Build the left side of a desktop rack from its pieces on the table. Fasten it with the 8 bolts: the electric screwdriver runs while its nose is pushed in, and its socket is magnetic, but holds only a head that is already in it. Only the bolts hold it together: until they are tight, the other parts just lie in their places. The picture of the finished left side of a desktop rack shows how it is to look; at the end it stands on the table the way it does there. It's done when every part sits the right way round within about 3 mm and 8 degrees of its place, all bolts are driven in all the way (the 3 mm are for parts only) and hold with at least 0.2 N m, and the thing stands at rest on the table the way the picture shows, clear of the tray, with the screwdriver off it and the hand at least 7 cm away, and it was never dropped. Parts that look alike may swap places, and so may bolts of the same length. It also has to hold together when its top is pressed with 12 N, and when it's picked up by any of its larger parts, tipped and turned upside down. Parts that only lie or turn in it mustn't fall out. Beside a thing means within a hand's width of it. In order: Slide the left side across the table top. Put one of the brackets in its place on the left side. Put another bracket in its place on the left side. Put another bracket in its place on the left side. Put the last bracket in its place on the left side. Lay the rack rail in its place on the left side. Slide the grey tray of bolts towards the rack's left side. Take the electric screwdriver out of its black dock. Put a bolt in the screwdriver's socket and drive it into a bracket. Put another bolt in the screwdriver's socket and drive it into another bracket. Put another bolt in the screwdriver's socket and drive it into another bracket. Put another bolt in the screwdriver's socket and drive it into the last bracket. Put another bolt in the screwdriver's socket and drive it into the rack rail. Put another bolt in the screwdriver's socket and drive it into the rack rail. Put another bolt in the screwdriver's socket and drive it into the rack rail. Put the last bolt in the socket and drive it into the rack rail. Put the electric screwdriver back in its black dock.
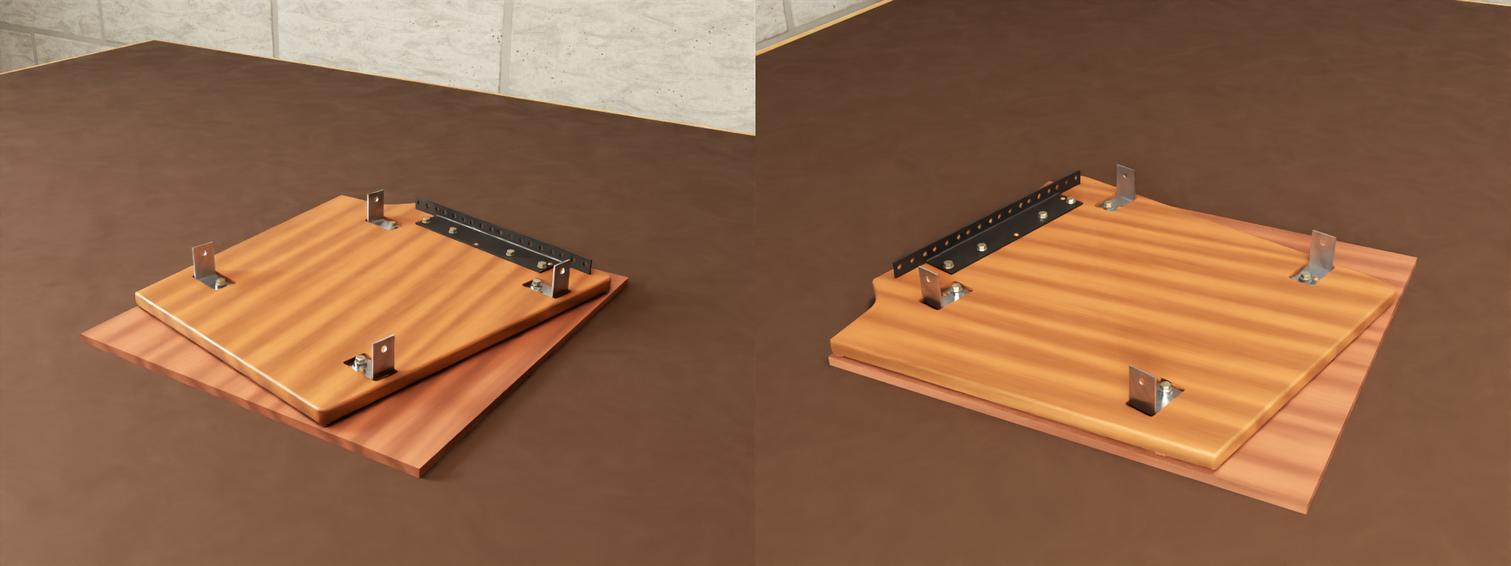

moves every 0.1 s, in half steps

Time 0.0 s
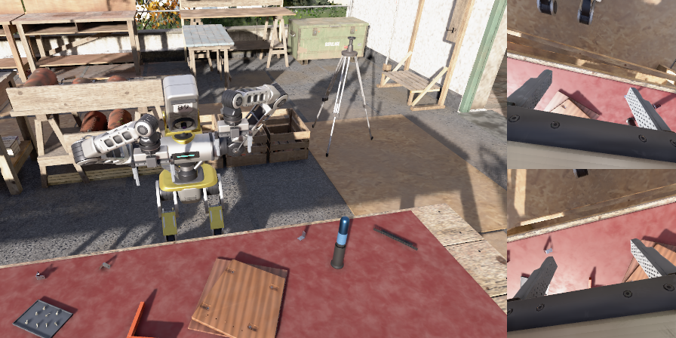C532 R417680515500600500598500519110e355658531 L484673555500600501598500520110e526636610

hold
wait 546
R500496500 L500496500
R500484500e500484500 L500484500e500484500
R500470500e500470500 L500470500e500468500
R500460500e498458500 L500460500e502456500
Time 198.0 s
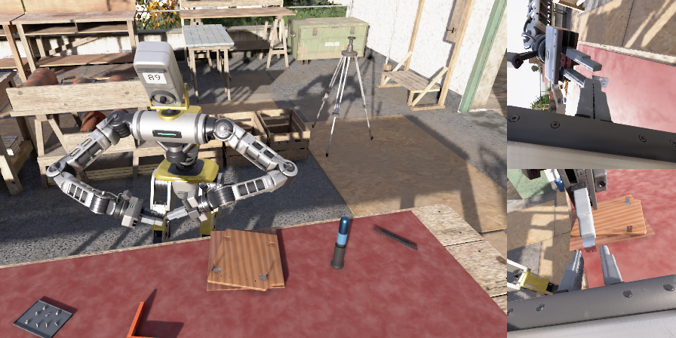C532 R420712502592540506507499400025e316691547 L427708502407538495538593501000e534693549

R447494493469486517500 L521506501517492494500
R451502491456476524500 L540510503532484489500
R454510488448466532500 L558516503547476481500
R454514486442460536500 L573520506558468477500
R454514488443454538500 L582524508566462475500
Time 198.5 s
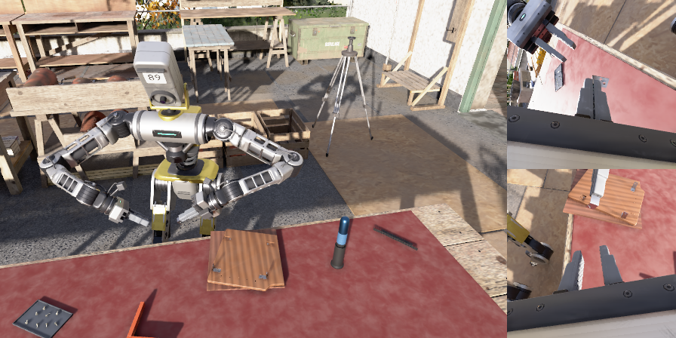C532 R408712499580560506531467411025e313683547 L437711503413550494545583533000e540682553

R454514488447450539500 L586524509566456475500
R453514484451446538500 L588524509564450473500
R452512486455442537500 L588524509561448472500
R452510486459440538500 L590522508557444473500
R452510486464436539500e512464481 L592524506553440472500
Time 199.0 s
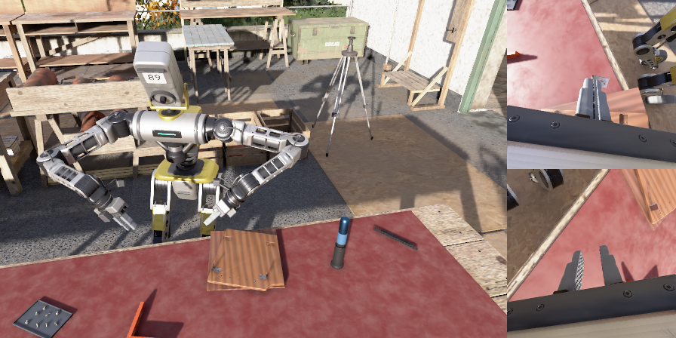C532 R395716496552586504579454460025e315675542 L461717505432573496531534589000e546668562

R452510488468434538500 L592524506551438470500
R452508486474432539500 L592522506547434471500
R452508486480432539500 L590522506543432472500
R455506490486436536500 L590520506538430471500
R459506491489444531500 L592520508534428470500
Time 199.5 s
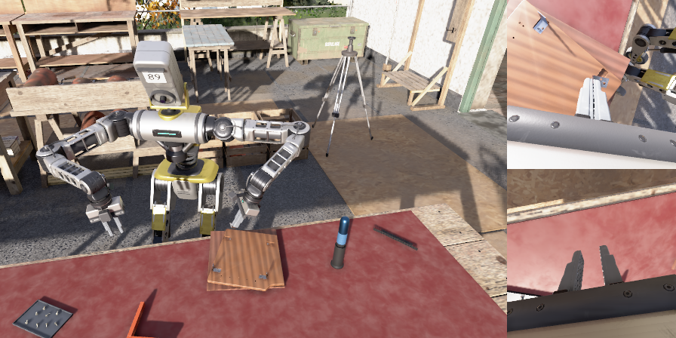C532 R381718492512599502594488532025e319668537 L488724507459591498467488594000e548659568

R470504494493460524500 L594518507528426469500
R481500496497474515500 L594516507524424470500
R491500498499488506500 L594516505520424471500e501486514
R498500500500496502500 L590518506516426470500
L575524506510436473500
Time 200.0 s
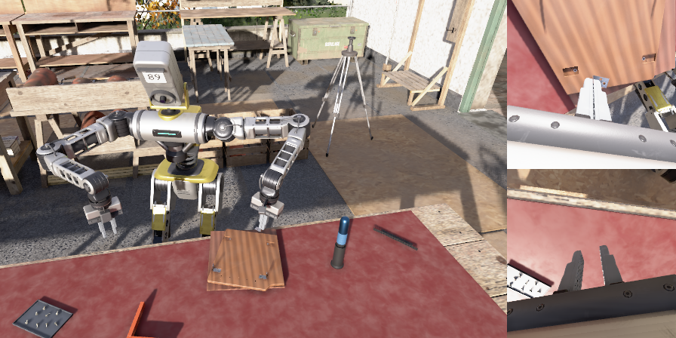C532 R376719491500600500586500552025e320666536 L511728509485599499416488552000e548653572

R500500500 L559530505505448478500
L538532504503466487500
L521532501503482493500
L508526498
L500518500500498498500
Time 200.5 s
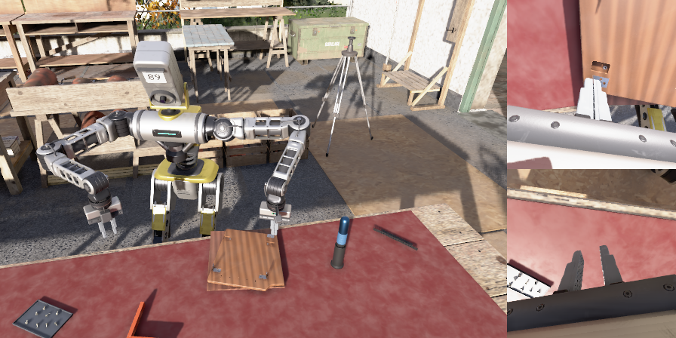C532 R376719491500600500585500552025e320666536 L523736510500600502402499519000e548655571

L500510500
hold
hold
hold
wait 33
L500500500498500500500
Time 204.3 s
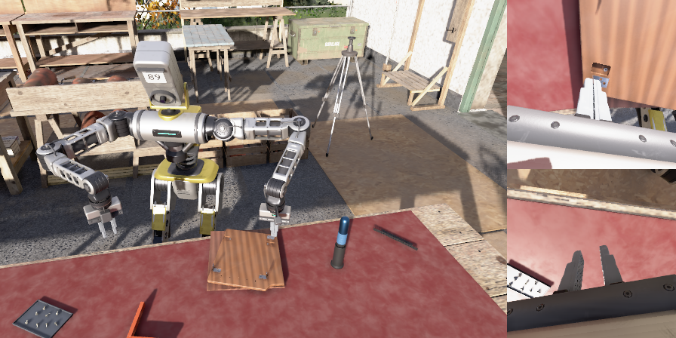C532 R376719491500600500585500552025e320666536 L523738510500600501402500519000e548655571

L499504496492500502500
L500510492484502504500
L499514488477502505500
L499516486475500506500
L498516490482500504500
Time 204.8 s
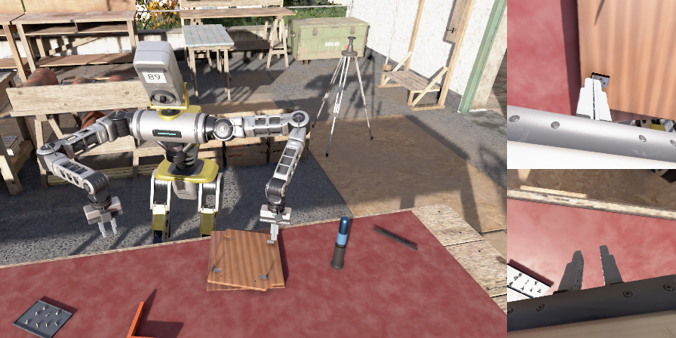C532 R376719491500600500585500552025e320666536 L523741508497599486402500519000e548651574

L499514494490500502500
L500508498
L500506500
hold
L500502502
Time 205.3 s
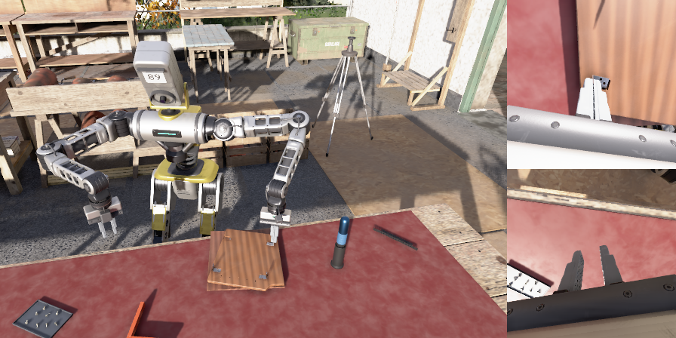C532 R376719491500600500585500552025e320666536 L523743507496598481402500519000e548651574

L501500504
L501500506
hold
L500500502502500500500
L500500502510500498500
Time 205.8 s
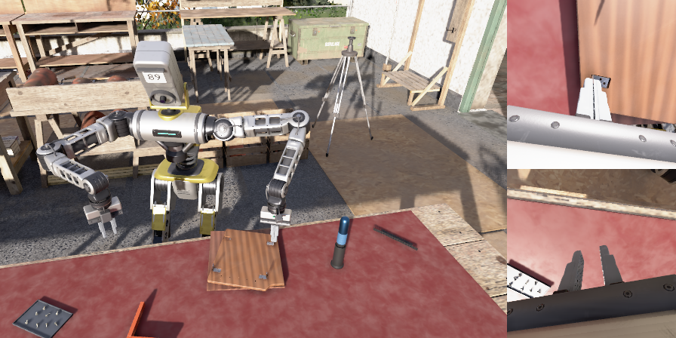C532 R376719491500600500585500552025e320666536 L523743508496598482402500519000e548651574

L500502500514500497500
L500502500518500496500
L500502498518500496500
L498502498514500497500
L498502498510500498500
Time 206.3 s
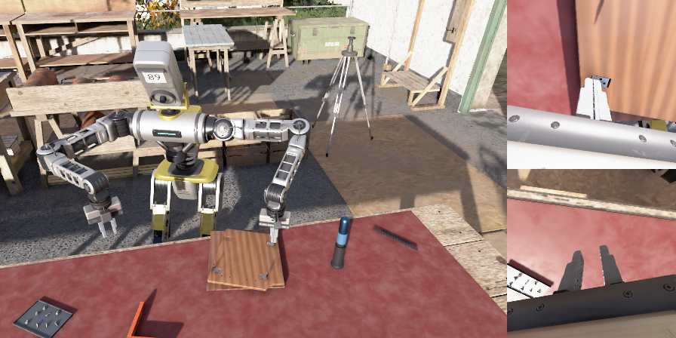C532 R376719491500600500585500552025e320666536 L522743507499600497402500520000e548658570

L496502499506500499500
hold
L496502499
L498502498
hold
hold
